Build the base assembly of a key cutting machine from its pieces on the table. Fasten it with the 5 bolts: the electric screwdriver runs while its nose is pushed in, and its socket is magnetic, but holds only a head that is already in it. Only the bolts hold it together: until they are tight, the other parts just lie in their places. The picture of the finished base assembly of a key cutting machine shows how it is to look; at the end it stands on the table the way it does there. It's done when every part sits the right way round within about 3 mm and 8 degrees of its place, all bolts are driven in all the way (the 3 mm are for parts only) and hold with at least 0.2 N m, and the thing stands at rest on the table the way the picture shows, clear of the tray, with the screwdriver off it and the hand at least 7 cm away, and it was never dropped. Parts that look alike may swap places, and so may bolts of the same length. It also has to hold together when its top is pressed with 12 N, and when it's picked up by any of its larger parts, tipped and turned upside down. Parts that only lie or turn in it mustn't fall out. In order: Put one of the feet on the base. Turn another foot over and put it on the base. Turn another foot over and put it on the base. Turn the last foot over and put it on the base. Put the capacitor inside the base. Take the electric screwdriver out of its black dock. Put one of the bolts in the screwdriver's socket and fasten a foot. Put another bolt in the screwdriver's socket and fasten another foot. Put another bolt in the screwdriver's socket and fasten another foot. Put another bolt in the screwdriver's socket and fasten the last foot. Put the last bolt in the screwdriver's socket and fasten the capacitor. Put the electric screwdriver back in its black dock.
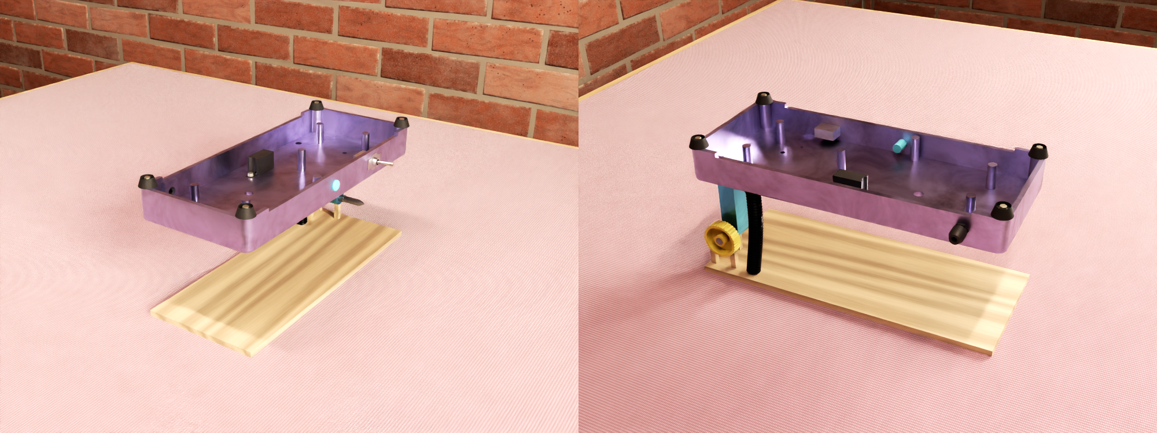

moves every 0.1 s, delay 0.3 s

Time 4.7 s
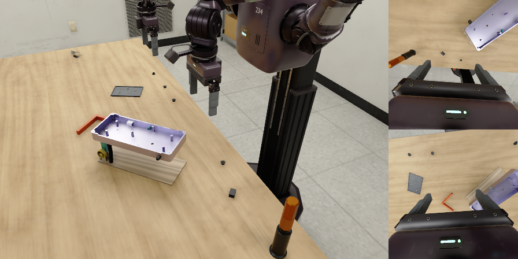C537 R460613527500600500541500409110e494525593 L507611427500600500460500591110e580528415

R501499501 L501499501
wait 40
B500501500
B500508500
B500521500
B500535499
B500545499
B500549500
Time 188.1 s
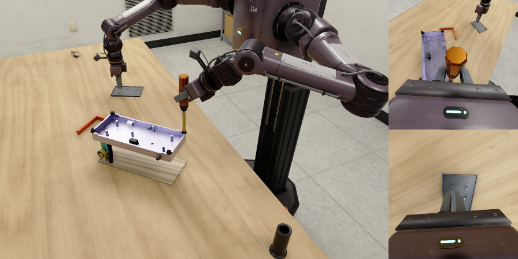C537 R410686585500600500492500600010e472585611 L490625460439564546560500580030e603591406

L501503501
hold
L501504501
hold
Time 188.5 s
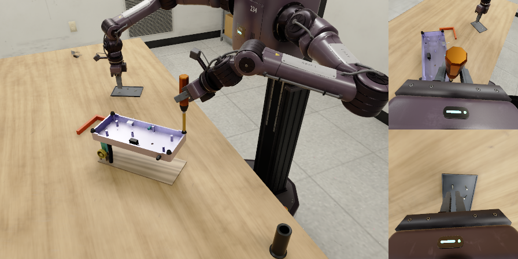C537 R410686585500600500492500600010e472585611 L490625460438564546560501580030e604590406

hold
hold
hold
hold
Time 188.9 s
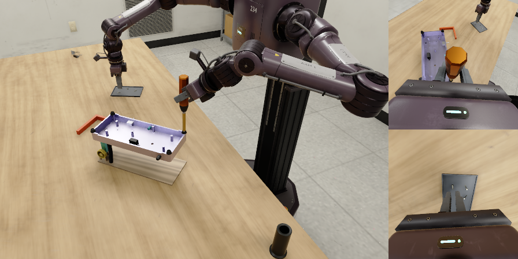C537 R410686585500600500492500600010e472585611 L490626460439564546560501580030e603591406

L502504501
hold
hold
L501503501
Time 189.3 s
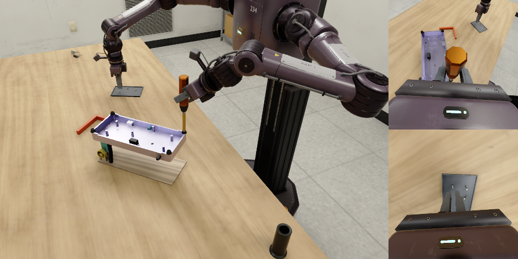C537 R410686585500600500492500600010e472585611 L490626460439564546560500580030e603591406

hold
L501504501
hold
hold
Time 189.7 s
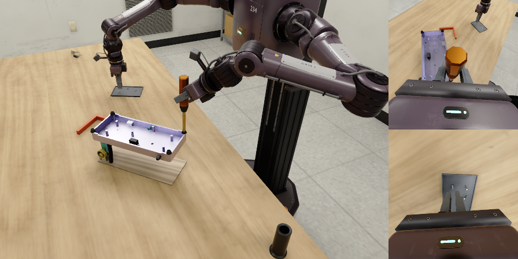C537 R410686585500600500492500600010e472585611 L490626460439564546560500580030e604591406

hold
hold
hold
hold
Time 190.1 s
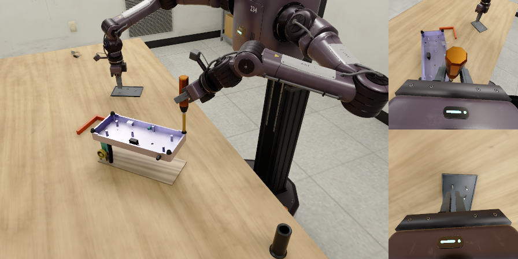C537 R410686585500600500492500600010e472585611 L490626460439564546560500580030e604591406

L502504501
hold
hold
hold
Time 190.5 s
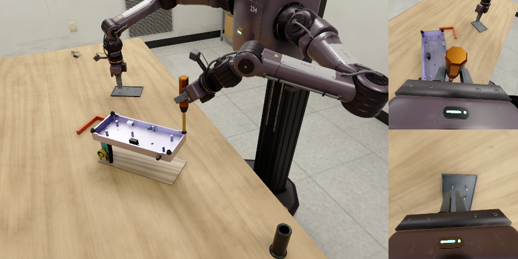C537 R410686585500600500492500600010e472585611 L490626460439564546560500580030e604591406

hold
hold
L501504501
hold
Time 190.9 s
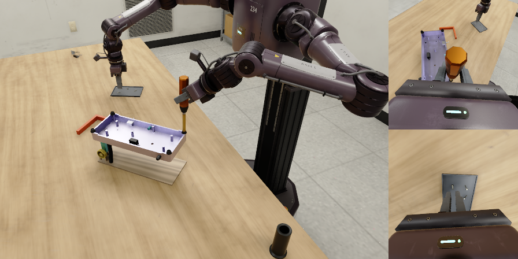C537 R410686585500600500492500600010e472585611 L490626460438564546560501580030e604591406

L502503501
hold
hold
hold
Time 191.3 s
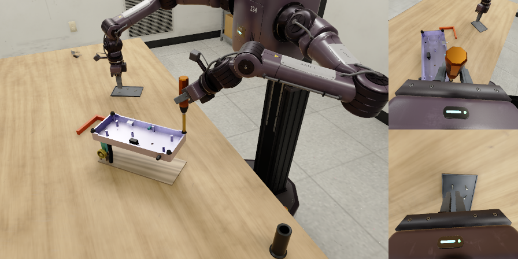C537 R410686585500600500492500600010e472585611 L490626460438564546560501580029e604591406

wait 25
R501499500500500500503
R501501500500498500500 L502501501
R501505500500496500500 L502498501
R501508501500495500500 L502492501
R500510501500495500496 L502486502
R501509501500496500500 L502482501
